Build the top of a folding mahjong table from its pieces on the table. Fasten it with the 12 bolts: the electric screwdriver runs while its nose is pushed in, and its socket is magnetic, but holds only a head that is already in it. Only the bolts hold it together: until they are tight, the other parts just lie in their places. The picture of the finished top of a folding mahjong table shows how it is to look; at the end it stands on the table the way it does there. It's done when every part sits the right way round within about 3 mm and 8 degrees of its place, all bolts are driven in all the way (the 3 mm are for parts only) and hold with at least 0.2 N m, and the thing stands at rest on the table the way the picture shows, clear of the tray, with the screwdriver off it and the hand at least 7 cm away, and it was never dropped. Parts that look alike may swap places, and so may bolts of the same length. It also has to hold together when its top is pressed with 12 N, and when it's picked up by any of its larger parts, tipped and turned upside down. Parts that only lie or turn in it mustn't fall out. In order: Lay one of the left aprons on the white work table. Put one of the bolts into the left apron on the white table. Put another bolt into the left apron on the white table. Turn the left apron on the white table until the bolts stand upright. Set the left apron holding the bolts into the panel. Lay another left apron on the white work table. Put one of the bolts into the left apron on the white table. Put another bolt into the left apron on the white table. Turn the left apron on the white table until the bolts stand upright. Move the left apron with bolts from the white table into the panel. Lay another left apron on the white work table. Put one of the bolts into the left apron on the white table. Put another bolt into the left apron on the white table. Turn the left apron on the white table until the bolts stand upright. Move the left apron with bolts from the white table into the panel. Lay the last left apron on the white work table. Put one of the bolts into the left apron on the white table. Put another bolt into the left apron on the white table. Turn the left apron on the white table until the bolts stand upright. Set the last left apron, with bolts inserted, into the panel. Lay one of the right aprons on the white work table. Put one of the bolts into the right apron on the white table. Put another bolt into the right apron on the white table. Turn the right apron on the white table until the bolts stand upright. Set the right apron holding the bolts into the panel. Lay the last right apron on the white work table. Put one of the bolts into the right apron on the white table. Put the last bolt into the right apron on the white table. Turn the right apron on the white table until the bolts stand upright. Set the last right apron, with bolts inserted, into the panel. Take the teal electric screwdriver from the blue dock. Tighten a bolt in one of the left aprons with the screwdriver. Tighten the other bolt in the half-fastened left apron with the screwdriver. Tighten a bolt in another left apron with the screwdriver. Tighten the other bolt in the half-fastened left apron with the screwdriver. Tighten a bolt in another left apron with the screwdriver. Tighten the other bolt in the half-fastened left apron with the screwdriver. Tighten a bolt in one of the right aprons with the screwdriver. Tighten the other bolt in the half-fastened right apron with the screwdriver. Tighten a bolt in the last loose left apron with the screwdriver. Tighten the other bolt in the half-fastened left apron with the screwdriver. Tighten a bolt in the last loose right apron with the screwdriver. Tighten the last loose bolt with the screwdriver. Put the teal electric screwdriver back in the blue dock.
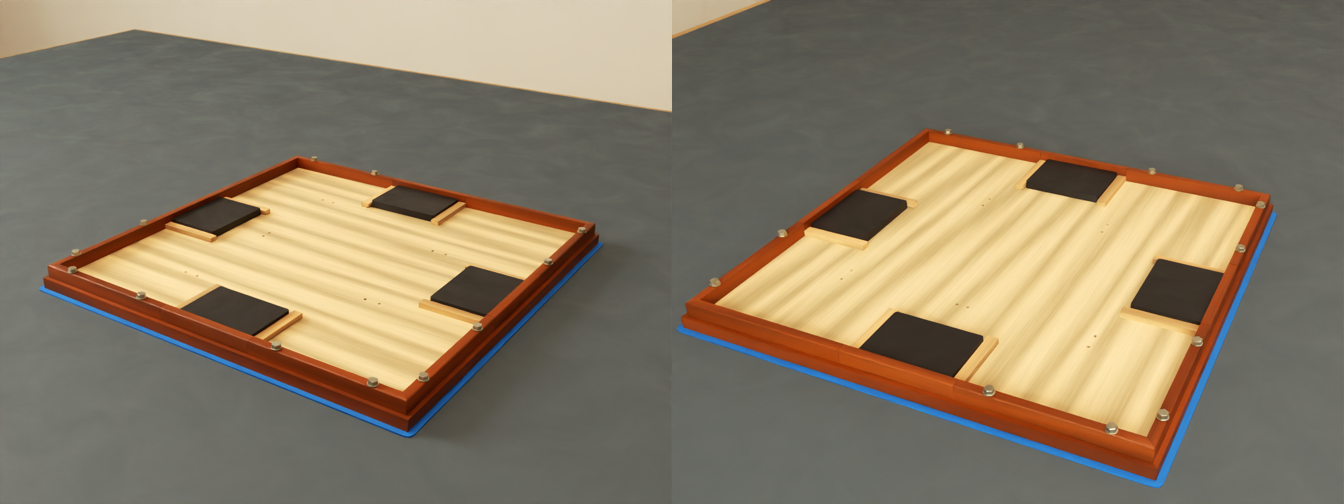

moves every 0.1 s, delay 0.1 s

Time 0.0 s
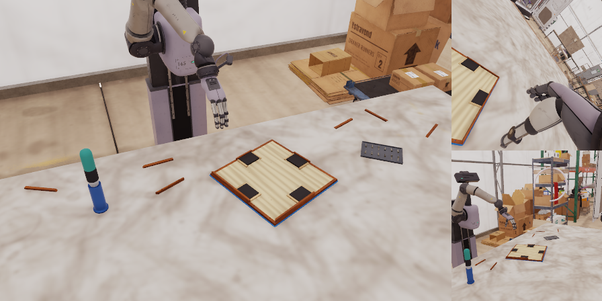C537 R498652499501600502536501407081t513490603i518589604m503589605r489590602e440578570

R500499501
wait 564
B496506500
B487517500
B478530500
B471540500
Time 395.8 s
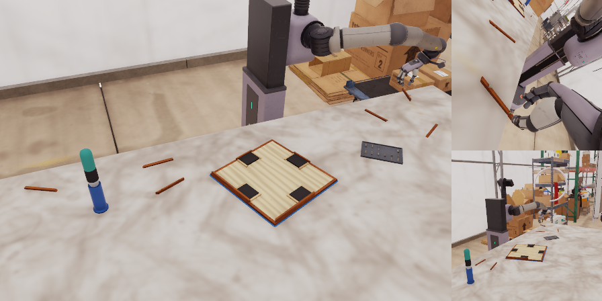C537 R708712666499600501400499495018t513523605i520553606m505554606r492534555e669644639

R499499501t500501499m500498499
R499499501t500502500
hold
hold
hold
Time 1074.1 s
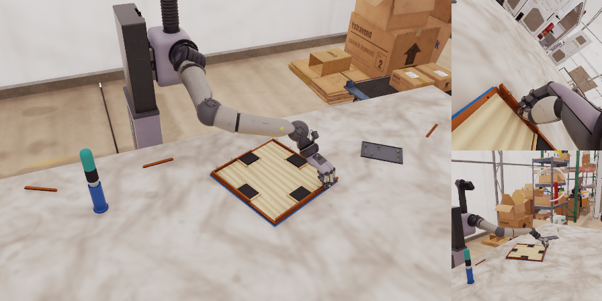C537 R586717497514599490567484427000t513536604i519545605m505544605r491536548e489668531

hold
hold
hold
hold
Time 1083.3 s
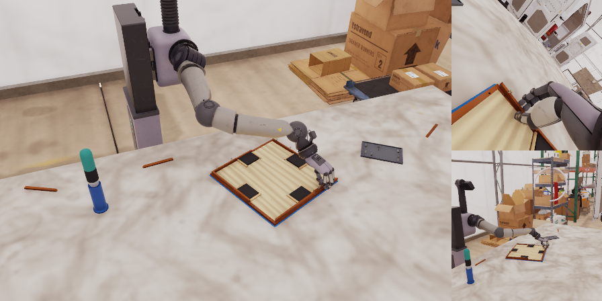C537 R585717497513599493570486430011t513528605i520551606m505550605r492533555e488669530

hold
hold
hold
hold
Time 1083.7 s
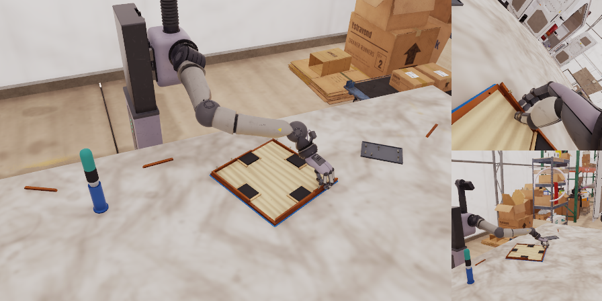C537 R585717497513599493570486430011t512527605i520551606m505550605r492533555e488669530

hold
Rt501500500
hold
hold
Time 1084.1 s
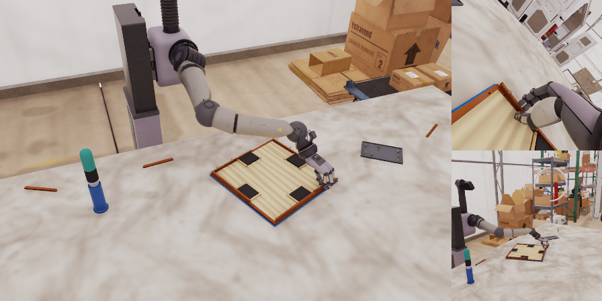C537 R585717497513599493570486430011t513527605i520551606m505550605r492533555e488669530

hold
hold
hold
Rm500501500
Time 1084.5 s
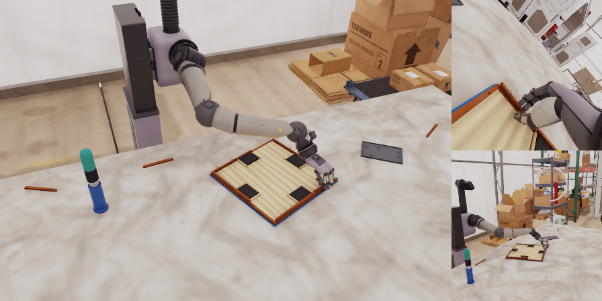C537 R584717497513599493570486430011t513527605i520551606m505550605r492533555e488669530

R501500501500501501500
R501500501501502502500
R503500502503504504500t500500499
R503500501504506505500t500500499
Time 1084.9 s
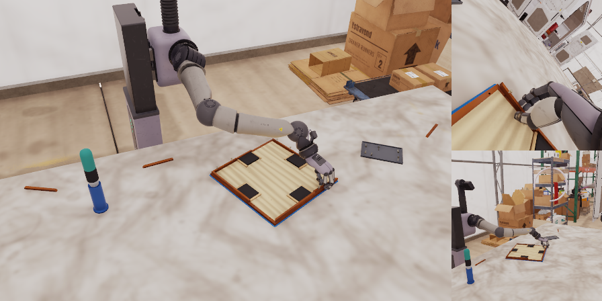C537 R585717497511599493569487429011t513528604i520551606m505551605r492533555e489669530

R504499501505507506500t500499500
R503499500505508506500t500499501
R503498500504507506500
R502498500503506505500
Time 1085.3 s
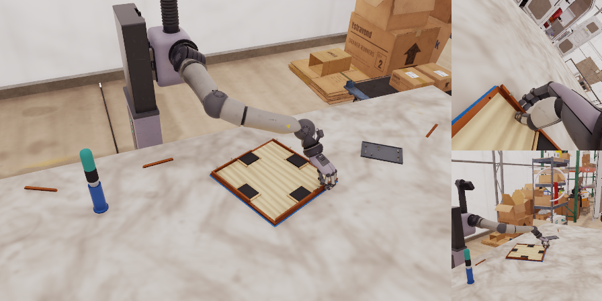C537 R586717497503600499563498422011t512527604i520551606m505551605r492533555e497659532

Rt501500501
R500499501501502501500t501500500
hold
hold
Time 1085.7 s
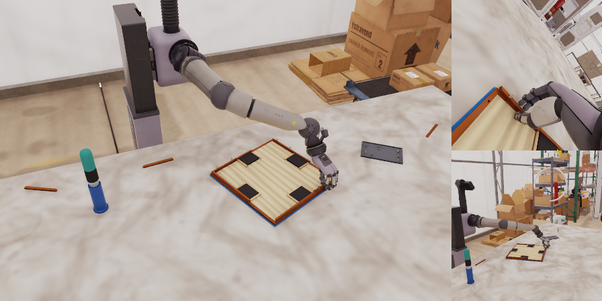C537 R586717497500600501560501420012t513527605i520551606m505551605r492533555e500654534

hold
Rt500505500i500494500m500495500
hold
Rt500505500i500493499m500495500
Ri500494499m500495500
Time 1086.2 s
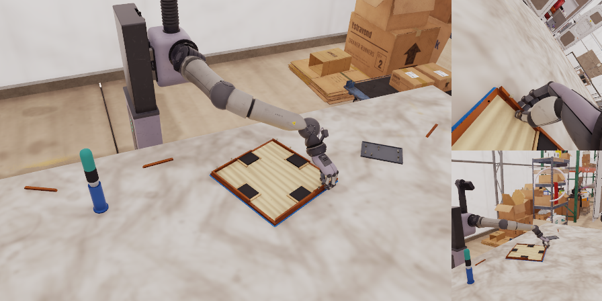C537 R586717497500600501560501420004t513530605i520547606m505547606r492533555e500654534

Ri500497499m500499499
Rt500507497i499496498m500498498r500501499
Rt501510497i499496498m500498498r500500497
Ri499495499m500497499
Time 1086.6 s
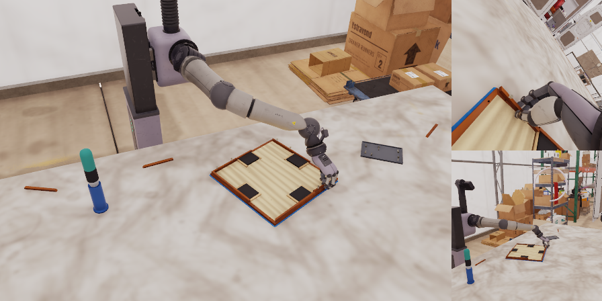C537 R586717497500600501560501420003t513531605i520546606m505546605r492534555e500654534

Rr500500498
Ri498494498r500500498
Rm500496498r500500498
Rr500500498
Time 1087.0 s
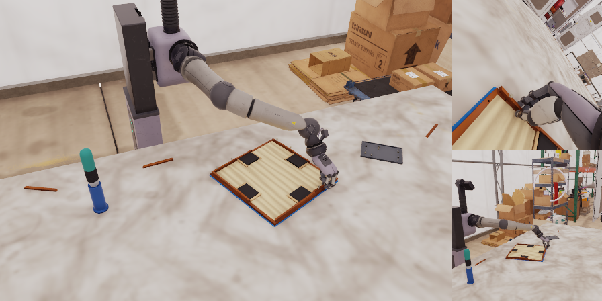C537 R586717497500600501560501420002t513532605i520546606m505546606r492534551e500654534

Ri499494498m500496498r500501498
hold
Rr500501499
Rr500501499
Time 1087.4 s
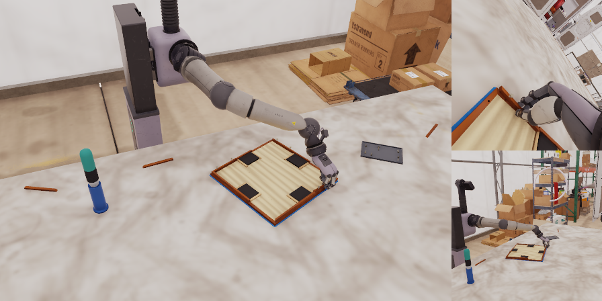C537 R586717497500600501560501420000t513533604i520544606m506545605r492535549e500654534

hold
hold
hold
Rm499497499
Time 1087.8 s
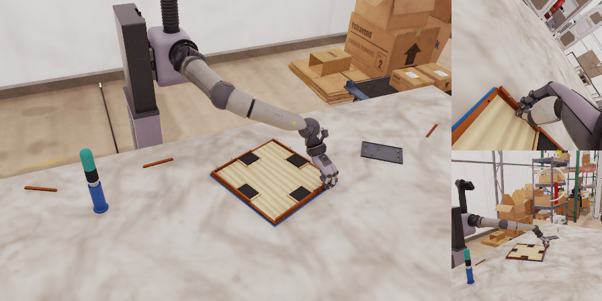C537 R586717497500600501560501420000t513533604i520544606m506545605r492535548e500654534

hold
hold
hold
hold
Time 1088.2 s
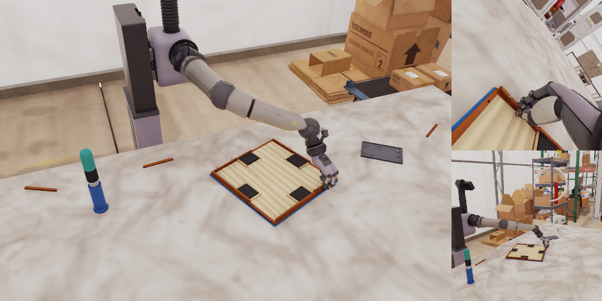C537 R586717497500600501560501420000t513533604i520544606m505545605r492535548e500654534

hold
hold
hold
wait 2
Rm500498499
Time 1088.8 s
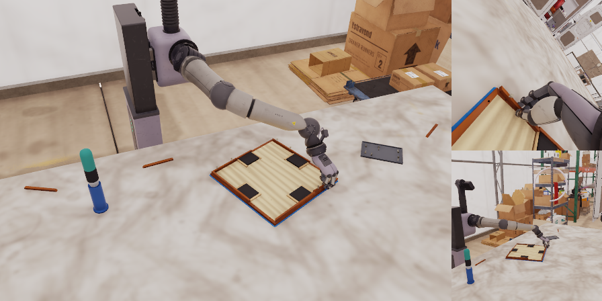C537 R586717497500600501560501420000t513533604i520544606m505545605r492535548e500654534

hold
hold
hold
Rm500497499
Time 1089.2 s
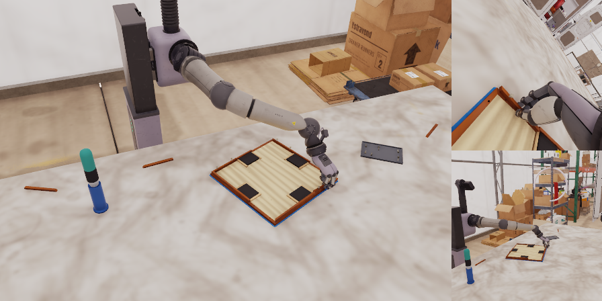C537 R586717497500600501560501420000t513534604i520543605m505545605r492535548e500654534

hold
hold
hold
hold
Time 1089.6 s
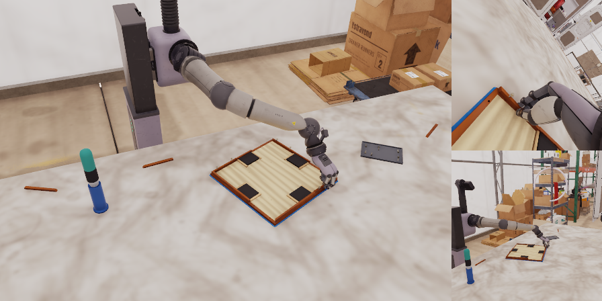C537 R586717497500600501560501420000t513534604i520543605m505544605r492535548e500654534

hold
Rm500497498
hold
Rt500506498
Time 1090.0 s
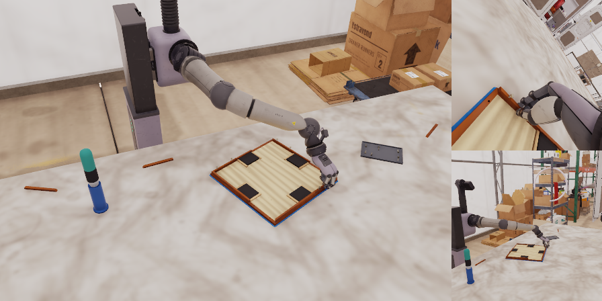C537 R586717497500600501560501420000t513535604i520543605m505544605r492535548e500654534

hold
R499498501
R499497501
R499497501500499500500
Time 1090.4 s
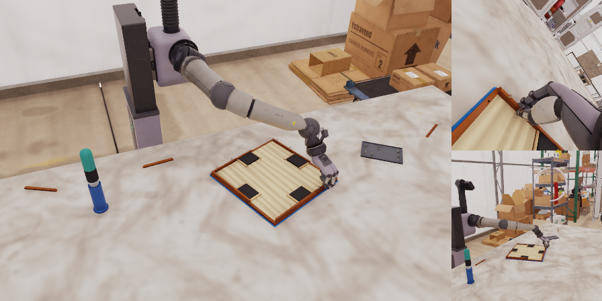C537 R586717497500600501560501420000t513535604i520543605m506544605r492535548e500654534

R499498501500498500500
R499499502500497500500
R499499502500497500500
R499499502500497500500
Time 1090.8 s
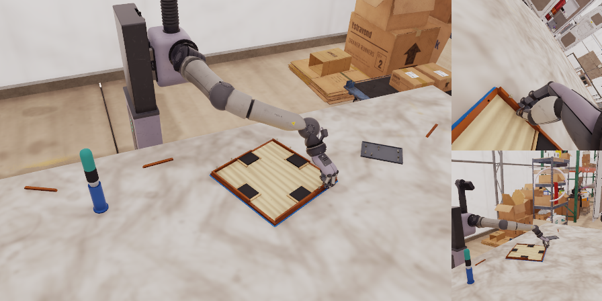C537 R586717497500600501562501421000t513535604i520543605m506544605r492535548e499655534

R499499502500496500500
R499499501500496500500t501506498
R499499501500496500500
R499499501500496500500
